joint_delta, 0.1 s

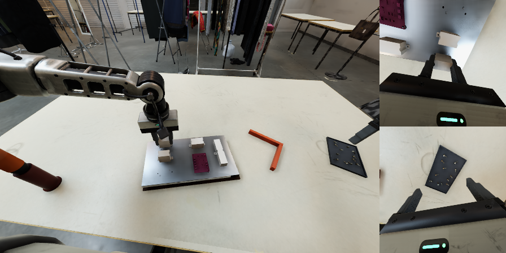R joints 113 71 -122 68 -79 84 -19, 441 -549 107, 0 0 -100, 23 -97 0, 110. L joints 98 40 -105 115 -89 78 87, 384 130 68, 0 0 -100, -22 98 0, 37. Torso joints 315. Base. Head 6 46. Camera 120 9 429, 69 8 -72, 11 -99 0

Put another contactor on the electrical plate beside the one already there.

R500500500500500500500501 L498500498502497498503490
